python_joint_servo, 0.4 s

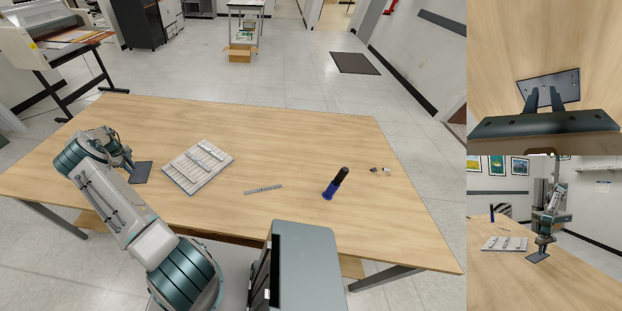R joints 27 71 -28 56 22 64 124, 551 -433 42, -16 -1 -99, 10 -99 0, 22. Torso joints 533. Base. Head -80 47. Camera -62 71 785, 12 -67 -73, -98 -17 0
arm.servo_j([0.474, 1.241, -0.481, 0.975, 0.384, 1.112, 2.173])
arm.gripper.move(0.022)
torso.move(0.533)
base.move(0.000, 0.000, 0.000)
head.move(-1.395, 0.816)

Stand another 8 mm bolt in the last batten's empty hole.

arm.servo_j([0.475, 1.251, -0.478, 0.974, 0.387, 1.098, 2.171])
